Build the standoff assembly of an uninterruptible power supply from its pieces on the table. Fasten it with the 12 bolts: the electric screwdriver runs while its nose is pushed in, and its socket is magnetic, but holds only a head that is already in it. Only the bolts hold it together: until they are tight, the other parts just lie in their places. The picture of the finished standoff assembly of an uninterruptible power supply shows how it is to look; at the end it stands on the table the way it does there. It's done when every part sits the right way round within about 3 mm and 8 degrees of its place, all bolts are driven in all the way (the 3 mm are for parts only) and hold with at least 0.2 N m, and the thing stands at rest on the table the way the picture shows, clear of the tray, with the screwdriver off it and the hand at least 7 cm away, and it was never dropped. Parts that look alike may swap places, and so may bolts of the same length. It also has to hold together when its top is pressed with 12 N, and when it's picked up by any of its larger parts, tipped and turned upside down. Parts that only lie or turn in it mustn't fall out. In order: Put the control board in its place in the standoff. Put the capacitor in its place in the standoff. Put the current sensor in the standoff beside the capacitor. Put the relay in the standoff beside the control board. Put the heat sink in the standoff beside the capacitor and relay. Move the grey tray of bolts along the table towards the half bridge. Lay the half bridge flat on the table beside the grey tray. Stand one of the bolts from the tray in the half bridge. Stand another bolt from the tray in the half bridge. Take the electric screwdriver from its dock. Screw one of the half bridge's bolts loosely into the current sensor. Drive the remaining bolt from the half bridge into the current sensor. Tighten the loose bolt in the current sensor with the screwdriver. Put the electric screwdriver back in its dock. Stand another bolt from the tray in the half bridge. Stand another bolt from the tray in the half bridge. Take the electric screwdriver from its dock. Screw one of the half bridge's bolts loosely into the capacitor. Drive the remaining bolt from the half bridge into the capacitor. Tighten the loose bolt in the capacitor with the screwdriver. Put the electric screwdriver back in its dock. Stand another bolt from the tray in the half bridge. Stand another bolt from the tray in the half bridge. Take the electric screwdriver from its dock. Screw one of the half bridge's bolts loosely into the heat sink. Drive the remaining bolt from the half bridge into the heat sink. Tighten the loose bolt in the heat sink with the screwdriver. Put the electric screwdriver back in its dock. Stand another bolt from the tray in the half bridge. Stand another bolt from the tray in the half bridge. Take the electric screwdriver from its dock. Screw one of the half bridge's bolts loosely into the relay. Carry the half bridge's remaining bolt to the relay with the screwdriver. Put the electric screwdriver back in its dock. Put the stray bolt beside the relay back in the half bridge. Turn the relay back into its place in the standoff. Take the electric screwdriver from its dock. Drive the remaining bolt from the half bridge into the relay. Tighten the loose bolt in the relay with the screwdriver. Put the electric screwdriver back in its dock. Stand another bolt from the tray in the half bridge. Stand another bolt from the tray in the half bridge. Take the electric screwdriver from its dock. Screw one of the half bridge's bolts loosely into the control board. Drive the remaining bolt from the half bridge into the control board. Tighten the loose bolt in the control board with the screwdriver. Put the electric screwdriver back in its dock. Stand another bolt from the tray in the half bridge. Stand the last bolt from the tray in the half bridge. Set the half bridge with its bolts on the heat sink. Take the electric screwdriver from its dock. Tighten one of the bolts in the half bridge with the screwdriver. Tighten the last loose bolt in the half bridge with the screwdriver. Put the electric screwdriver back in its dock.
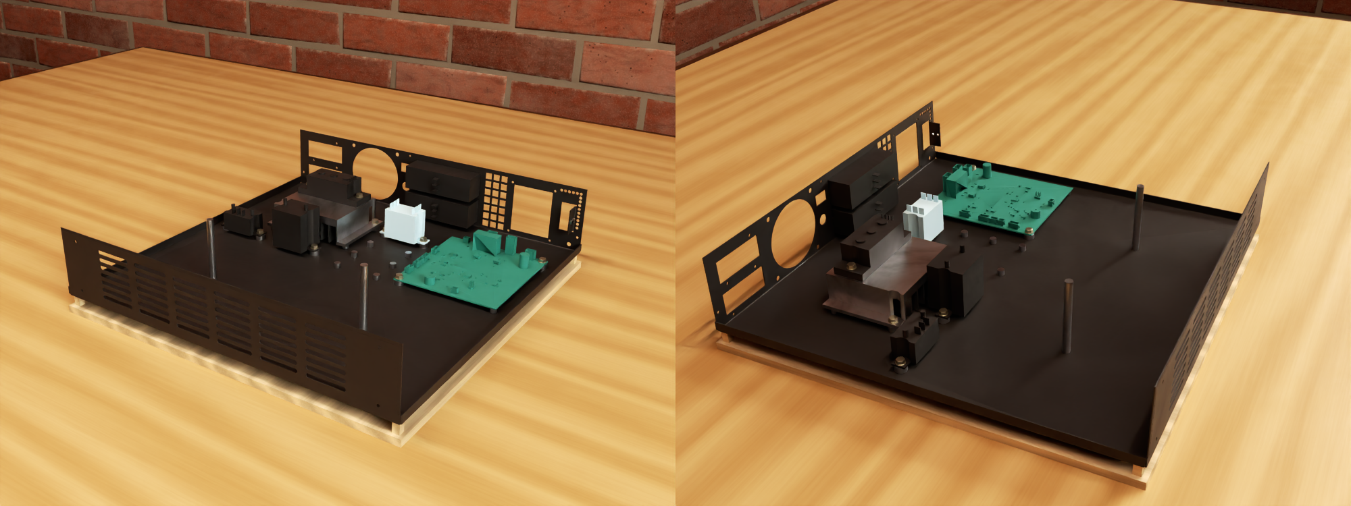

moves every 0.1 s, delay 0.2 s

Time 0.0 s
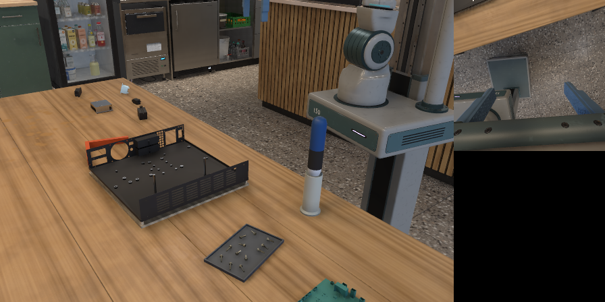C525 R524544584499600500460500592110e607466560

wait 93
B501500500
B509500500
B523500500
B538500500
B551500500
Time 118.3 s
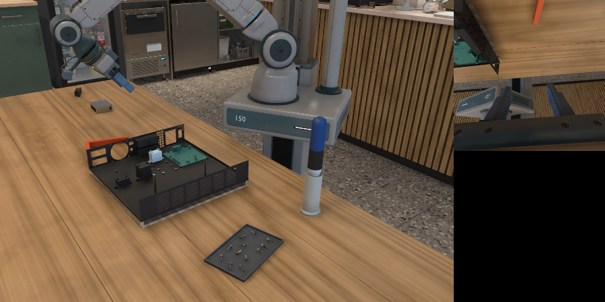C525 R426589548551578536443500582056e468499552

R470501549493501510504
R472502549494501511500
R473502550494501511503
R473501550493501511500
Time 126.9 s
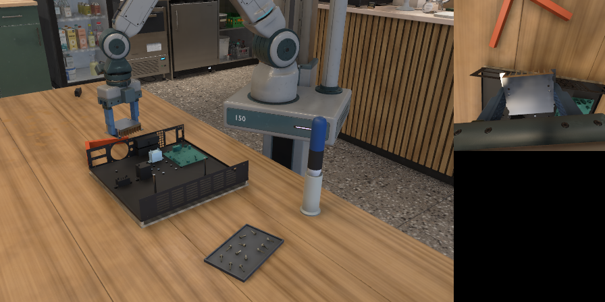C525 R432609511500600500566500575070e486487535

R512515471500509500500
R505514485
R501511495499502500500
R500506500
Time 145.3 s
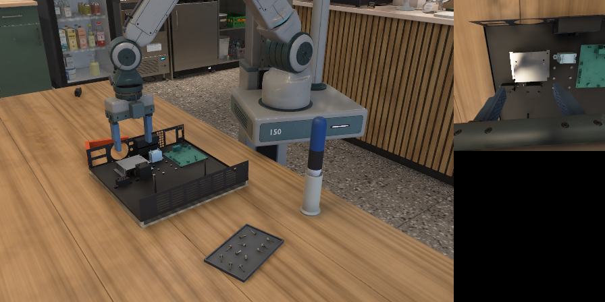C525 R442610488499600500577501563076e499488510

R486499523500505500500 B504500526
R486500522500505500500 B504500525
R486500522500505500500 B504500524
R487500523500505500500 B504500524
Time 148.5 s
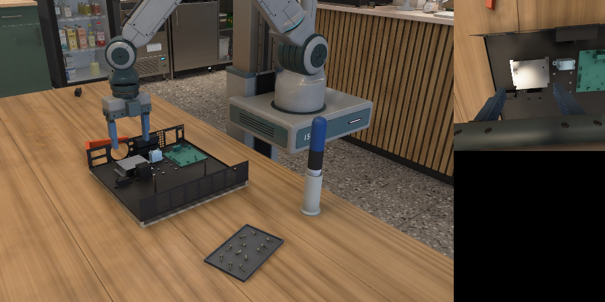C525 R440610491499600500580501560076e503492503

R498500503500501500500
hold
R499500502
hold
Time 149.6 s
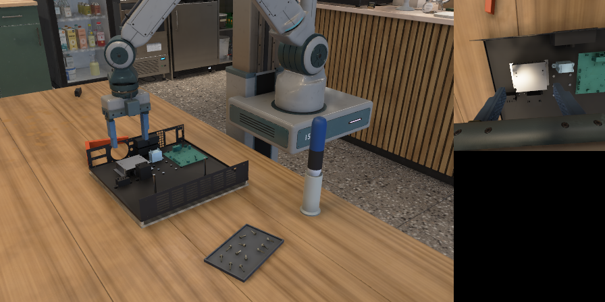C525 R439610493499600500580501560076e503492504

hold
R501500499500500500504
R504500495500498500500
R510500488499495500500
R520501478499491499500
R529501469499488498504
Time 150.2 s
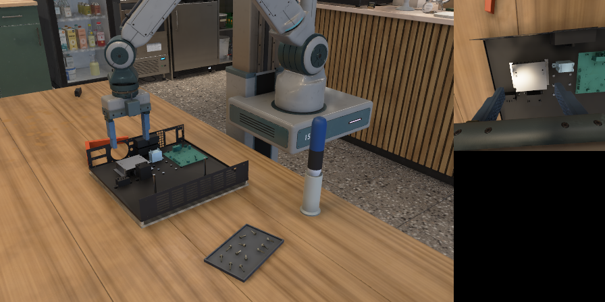C525 R440610492499600500580501560080e503492504

R534500463499486498500
R535499461498484498504
R536500460498484498500
R536502460498484498503
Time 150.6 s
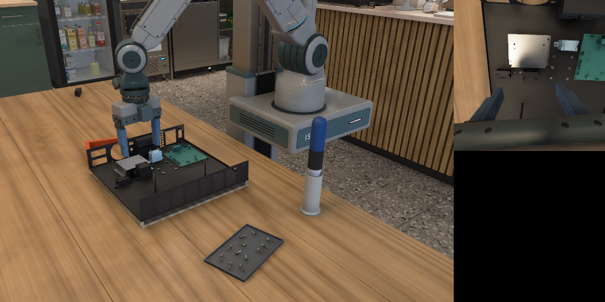C525 R450610481501600498570500572084e508490501

R536503459499484498500
R534501459499484498504
R535500458499483497500e509502489
R536500459499483497503
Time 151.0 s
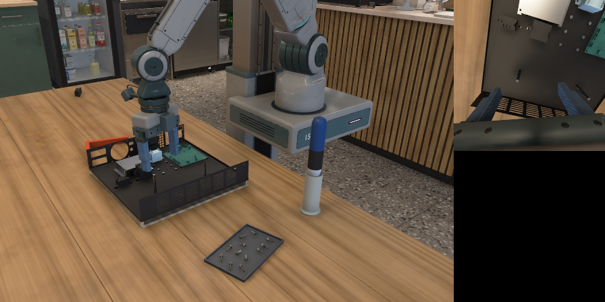C525 R463610467504600497554501584091e514489496

R536502459499484497500
R536503459499484497504
R536502460499484497500
R536500461499484498503
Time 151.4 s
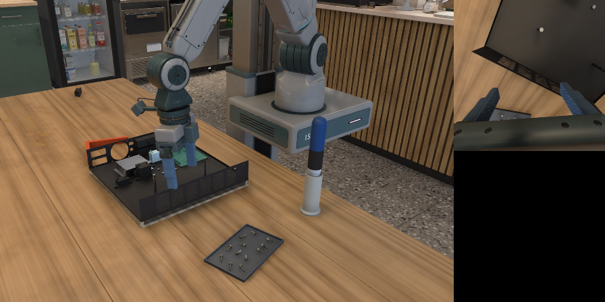C525 R479611448509600497530500595098e518490491

R536500461499484498500
R536500460500484497504
R535500461500484497500
R534500464500485498500e506512483
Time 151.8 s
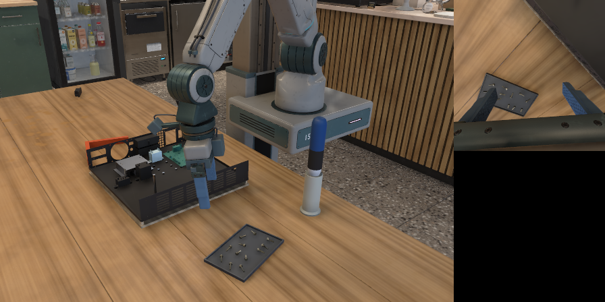C525 R493611431512599499507500600105e523493484

R527500472500489498500
R518499481500493498500
R509500491500496499500
hold
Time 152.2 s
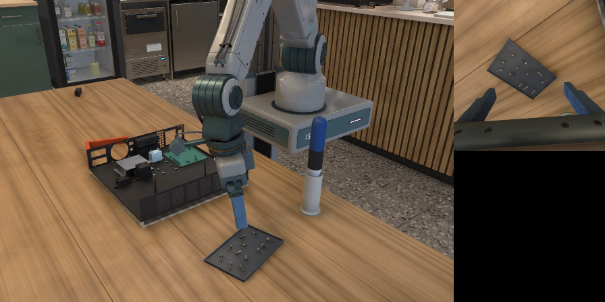C525 R507611417516599502487500599109e526498477

R500500500
hold
hold
hold
hold
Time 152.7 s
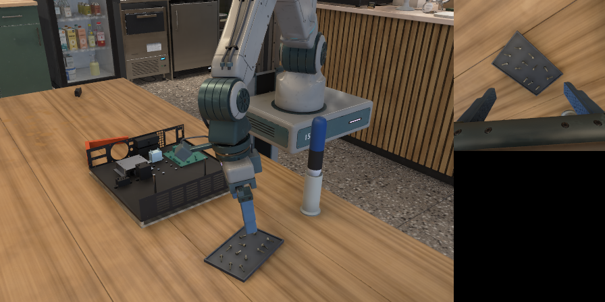C525 R509611415516599503483500599109e526499475

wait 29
R500501500499497501500
R500504500499494501500
R501508500499488503500
R501513500499482504500
R502516501498477505500
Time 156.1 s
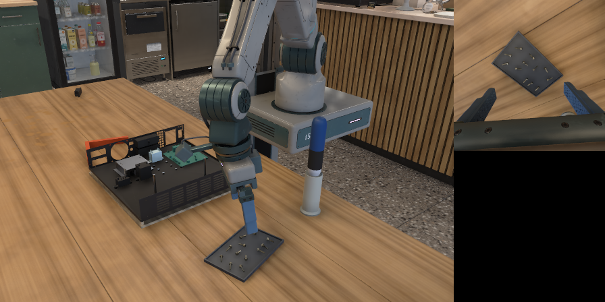C525 R509612415515599503480501598109e526499475

R502517501498475505500
R503517500497474505500
R503517499496474505500
R502518500496476505500
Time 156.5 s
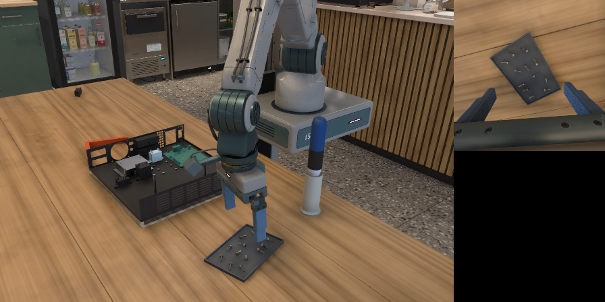C525 R509617415509600504456501590109e527501473

R501518500496478504500
R501516500498485503500
R500513501499493501500
R500507500
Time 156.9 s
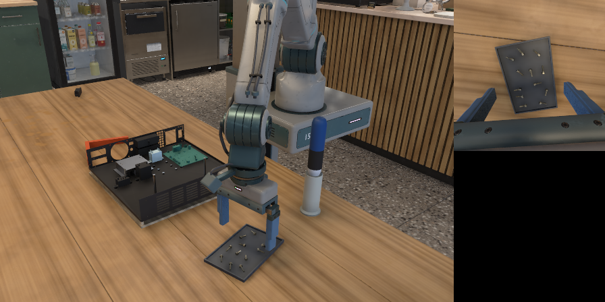C525 R510625414501600500425500566109e527503471

R500503500
R500500500
hold
hold
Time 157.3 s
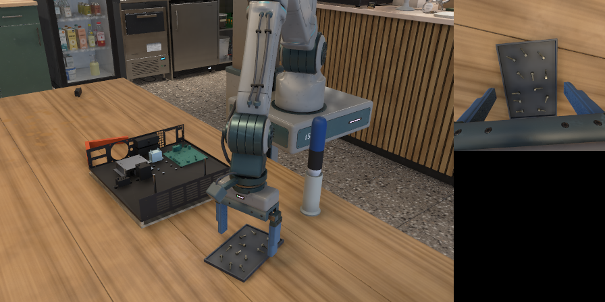C525 R510629414500600499421500561109e527505470

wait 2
R500501500
R499504500
R499507500
R499510500
R500510499
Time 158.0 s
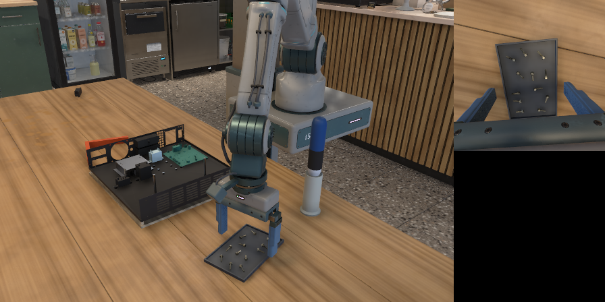C525 R510629414500600499421500561109e527505470

R500508499
R500505500
R500503501
hold
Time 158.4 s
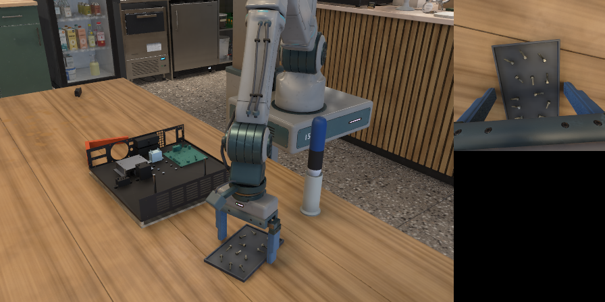C525 R510633414500600499421500561109e526507468

R500501500
hold
hold
hold
R500499500500500501460
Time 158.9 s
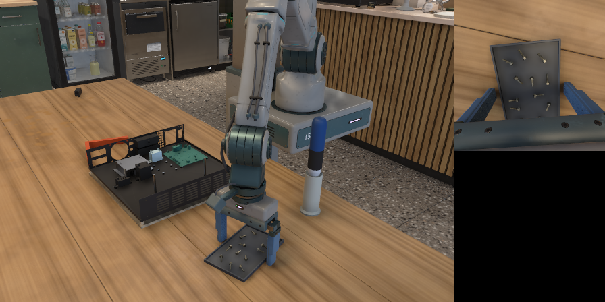C525 R510634414500600499421500561109e526508468

R500499500500500501460
R500500500500500500460
R500500500500500500490
R500500500500500500490
R500500500500500500490
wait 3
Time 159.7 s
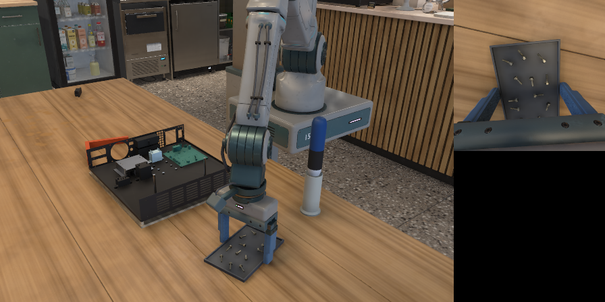C525 R510634414499600499421500561096e526508468

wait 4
R500497500
R500492500
R501481500
R501468500
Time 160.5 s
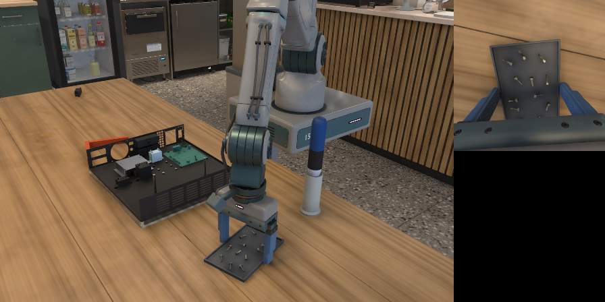C525 R510634414499600499421500561096e526508468

R500455500
R499448500
R499453500e502477521
R500465500
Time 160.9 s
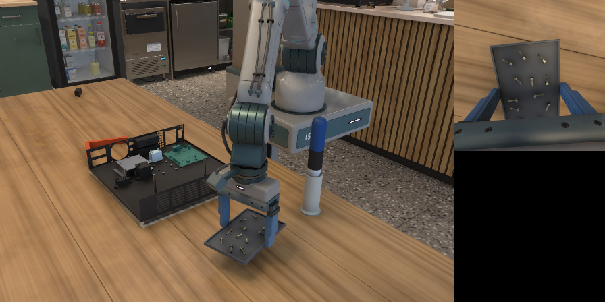C525 R510621414499600500421500561096e528502472

R499479500
hold
hold
hold
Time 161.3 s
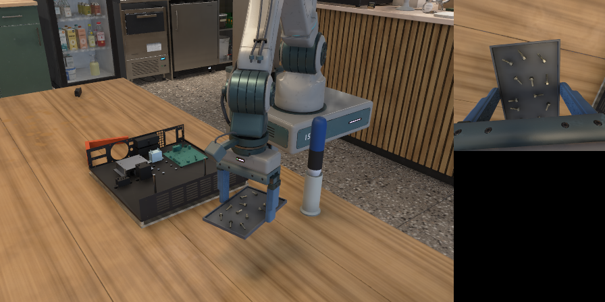C525 R510609414499600500421500561096e529494479

R500497501
B499500500
B492500500
B480500501
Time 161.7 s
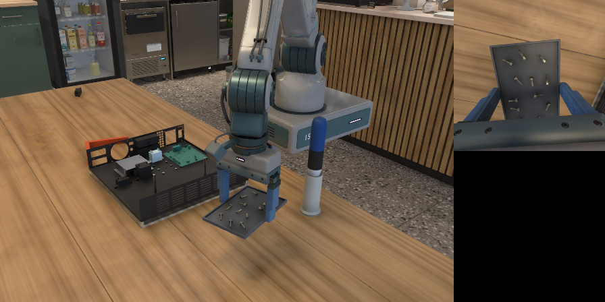C525 R510609414499600500421500561096e529494479

B466500501
R500496502 B454500501
B445500501
B438500501
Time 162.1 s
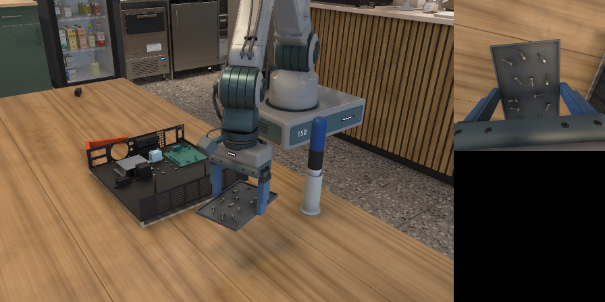C525 R505610422499600500421499561096e525494485

B433500501
B431500501
B433500502
R501497500499499500500 B437500502
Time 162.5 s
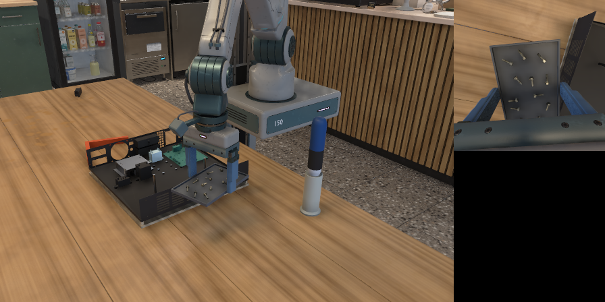C525 R490609443499600500421500561096e511494504

B443500502
R501497500500500500500 B452500501
R500497500 B463500501
B476500501
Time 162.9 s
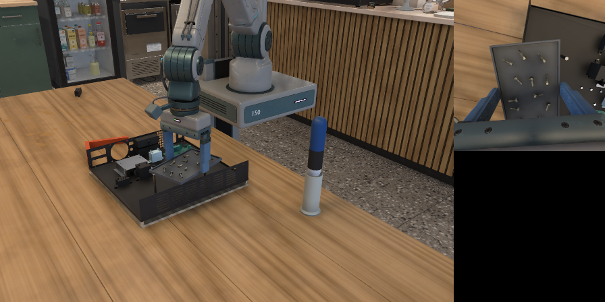C525 R477609461499600499420500560096e496494526

R500497499 B489500500
R499497500
hold
hold
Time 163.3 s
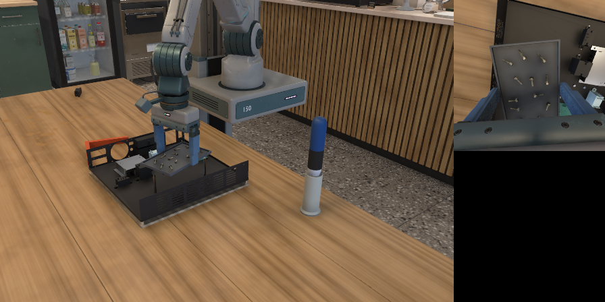C525 R471609470499600499420500560096e490494534

hold
hold
hold
hold
hold
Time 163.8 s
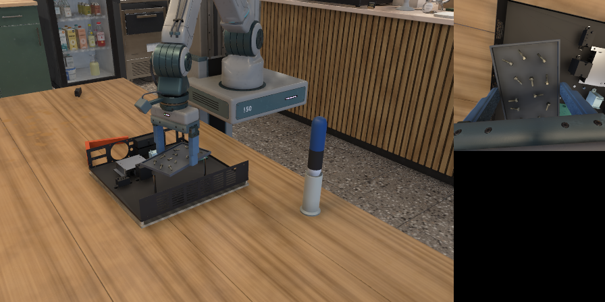C525 R471609470499600499420500560096e490494534

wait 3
R500497501
R497498505
R494498510500501500500
R486500521
R479501530500502500500
R475502538500502500500
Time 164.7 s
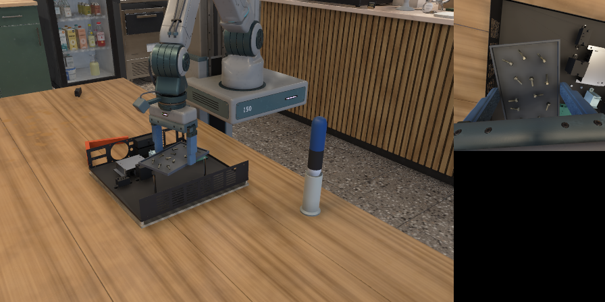C525 R469610471499600499420500561096e489494535

R475501541500503500500
R476502542
R475502542501503500500
R475501541501503500500
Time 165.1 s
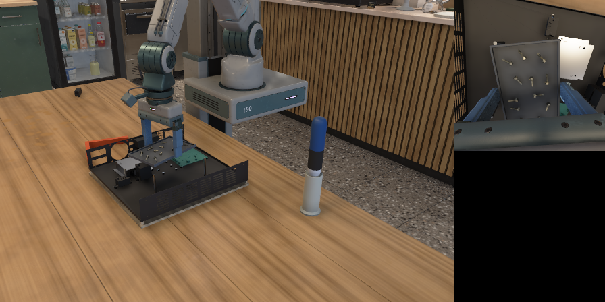C525 R459612487499600499423500563096e485490542

R475499541501503500500
R474497541500502500500
R473498541500502500500
R472498540500503500500e484496522
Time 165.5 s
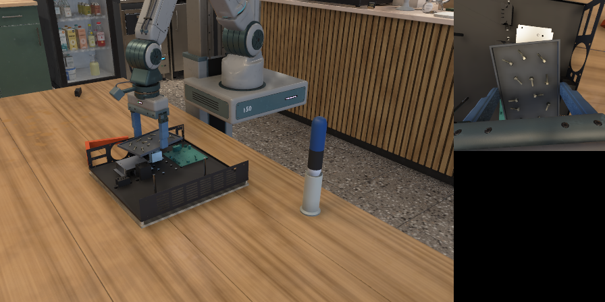C525 R450613502499600500425500566096e480487549

R473499540501503500500
R473498540500503500500
R475497541500502500500
R475497541500503500500
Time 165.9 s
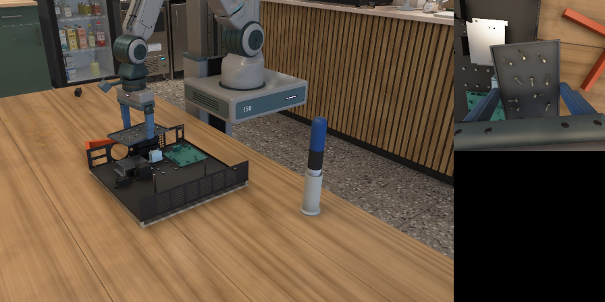C525 R439614518499600500427499568096e474485558

R475497541
R474497540500503500500
R474496540
R475497541501503500500
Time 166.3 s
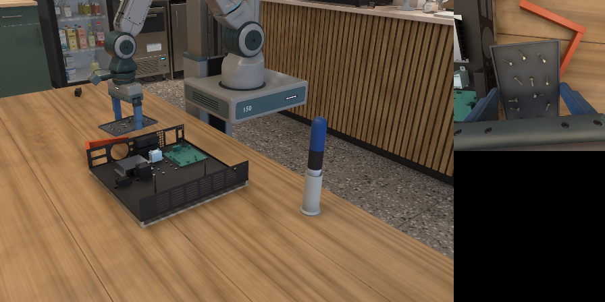C525 R428614535499600500429500571096e469484566

R476498541501503500500
R476498541500503500500e487503523
R475497541500502500500
R474498541500502500500
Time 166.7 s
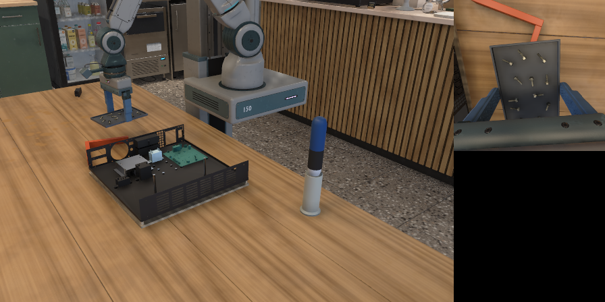C525 R416614554500600501432499574096e464484574

R474501540500503501500
R475505539
R476508539500503500500
R476512538
